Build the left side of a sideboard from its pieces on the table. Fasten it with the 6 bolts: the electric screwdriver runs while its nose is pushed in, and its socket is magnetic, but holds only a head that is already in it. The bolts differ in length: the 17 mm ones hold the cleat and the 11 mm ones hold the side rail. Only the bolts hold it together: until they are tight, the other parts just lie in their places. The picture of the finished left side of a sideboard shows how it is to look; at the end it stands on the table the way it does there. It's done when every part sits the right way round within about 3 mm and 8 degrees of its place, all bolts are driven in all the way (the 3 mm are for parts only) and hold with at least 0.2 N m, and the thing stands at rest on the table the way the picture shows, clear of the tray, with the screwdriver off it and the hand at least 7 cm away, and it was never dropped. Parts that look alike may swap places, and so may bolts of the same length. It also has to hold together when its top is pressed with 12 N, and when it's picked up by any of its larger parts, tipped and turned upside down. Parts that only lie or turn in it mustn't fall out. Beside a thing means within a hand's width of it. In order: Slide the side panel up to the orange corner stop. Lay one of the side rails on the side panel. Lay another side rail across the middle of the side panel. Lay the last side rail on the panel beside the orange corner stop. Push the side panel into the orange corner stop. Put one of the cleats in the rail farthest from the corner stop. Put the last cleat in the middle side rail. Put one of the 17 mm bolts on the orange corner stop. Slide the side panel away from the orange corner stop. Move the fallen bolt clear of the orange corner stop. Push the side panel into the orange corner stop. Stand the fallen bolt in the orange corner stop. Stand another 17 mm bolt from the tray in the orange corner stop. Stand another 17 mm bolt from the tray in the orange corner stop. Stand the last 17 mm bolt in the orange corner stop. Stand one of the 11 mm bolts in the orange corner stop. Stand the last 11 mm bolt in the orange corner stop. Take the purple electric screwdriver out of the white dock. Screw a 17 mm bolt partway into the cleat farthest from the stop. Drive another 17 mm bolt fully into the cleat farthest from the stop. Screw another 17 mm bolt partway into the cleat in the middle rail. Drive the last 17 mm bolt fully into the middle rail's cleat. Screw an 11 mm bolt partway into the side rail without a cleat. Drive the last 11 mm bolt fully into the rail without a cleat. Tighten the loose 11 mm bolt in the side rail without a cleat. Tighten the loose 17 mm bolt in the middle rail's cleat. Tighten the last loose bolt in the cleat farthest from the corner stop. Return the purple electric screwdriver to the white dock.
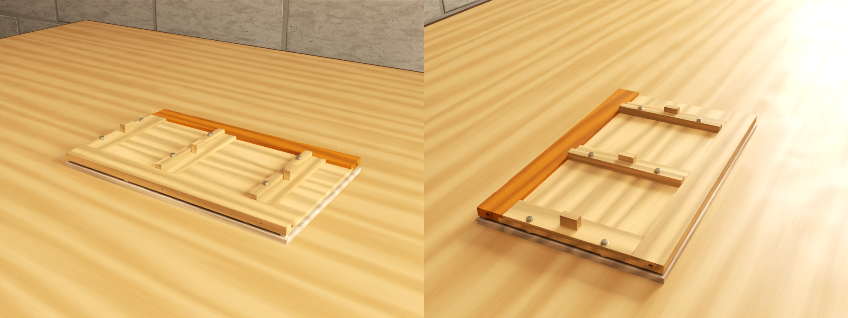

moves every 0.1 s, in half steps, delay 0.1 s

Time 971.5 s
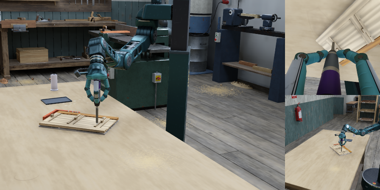C515 R453613659502600495496505600023t500479651i517510650m484510650e475583734

Rt502523487i478476481m515487490
R500514500t502523488i477476481m515487490
R500516500t502523487i477476480m515487490
Rt502524487i477476481m515487490
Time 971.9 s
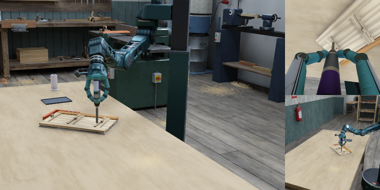C515 R453614659502600495496505600023t500479651i517510650m484510650e475583734

Rt502524487i477476481m515487490
Rt502523487i477476481m515487490
Rt502523488i477476481m515487490
R500516500t502523487i477476481m515487490
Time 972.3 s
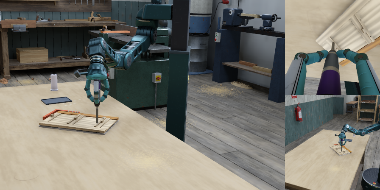C515 R453614659502600495496505600023t500479651i517510650m484510650e475583734

Rt502524487i477476481m515487490
Rt502524487i477476481m515487490
Rt502523487i477476481m515487490
R502516500t502523487i478476481m515487490
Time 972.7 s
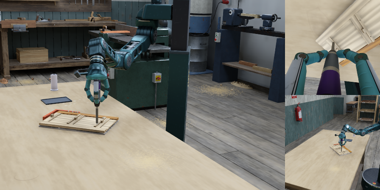C515 R453614659502600495496505600023t500479651i517510650m483510650e475583734

Rt502523487i477476481m515487490
Rt502524487i478476481m515487490
R500516500t502523487i478476481m515487490
Rt502523487i478476481m515487490
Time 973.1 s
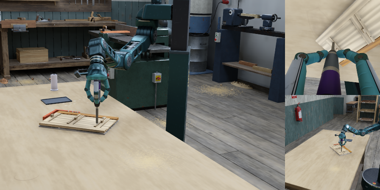C515 R453614659502600495496505600023t500479651i517510650m484510650e475583734

R500516502t502523487i478476481m515487490
Rt502523487i477476481m515487490
R500516500t502523488i477476481m515487490
Rt502523488i477476481m515487490
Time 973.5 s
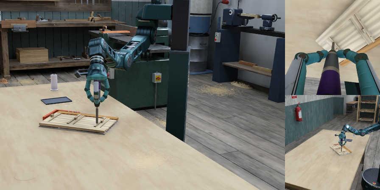C515 R453614659502600495496505600023t500479651i517510650m484510650e475583735

Rt502523487i478476481m515487490
R500518500t502523487i477476481m515487490
Rt502523487i477476481m515487490
Rt502523487i478476481m515487490
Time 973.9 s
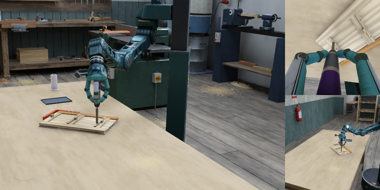C515 R453614659502600495496505600023t500479651i517510650m483510650e475583734

Rt502523488i478476481m515487490
Rt502523487i477476481m515487490
Rt502523487i477476481m515487490
Rt502523487i477476481m515487490
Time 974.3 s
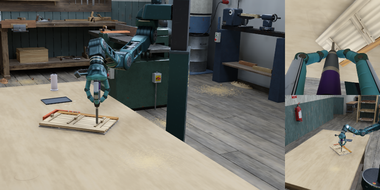C515 R453614659502600495496505600023t500479651i517510650m483510650e475583734

Rt502523487i478476481m515487490
Rt502523487i478476481m515487490
Rt502523487i477476481m515487490
R502518500t502523488i477476481m515487490
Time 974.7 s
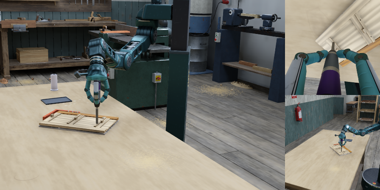C515 R453615659502600495496505600023t500479651i517510650m483510650e475583734

Rt502523488i477476481m515487490
Rt502523487i478476481m515487490
Rt502523487i478476481m515487490
Rt502523487i478476481m515487490
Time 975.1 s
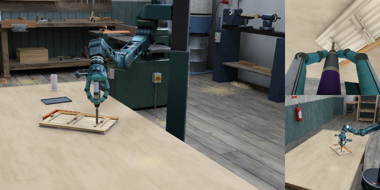C515 R453615659502600495496505600023t500479651i517510650m484510650e475583734

Rt502523487i478476481m515487490
R500518500t502523487i478476481m515487490
Rt502523487i478476481m515487490
Rt502523487i478476481m515487490
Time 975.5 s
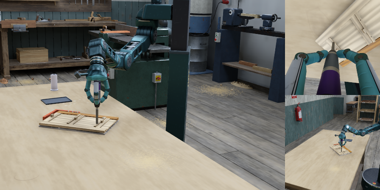C515 R453615659502600495496505600023t500479651i517510650m483510650e475583735

Rt502523488i478476481m515487490
Rt502523487i478476481m515487490
Rt502523487i478476481m515487490
R500518500t502523487i478476481m515487490
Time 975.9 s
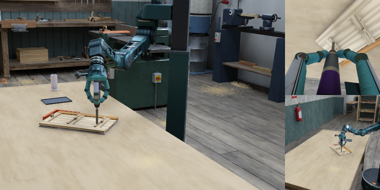C515 R453615659502600495496505600023t500479651i517510650m483510650e475583735

Rt502523487i478476481m515487490
Rt502523487i478476481m515487490
Rt502523488i478476481m515487490
Rt502523487i478476481m515487490
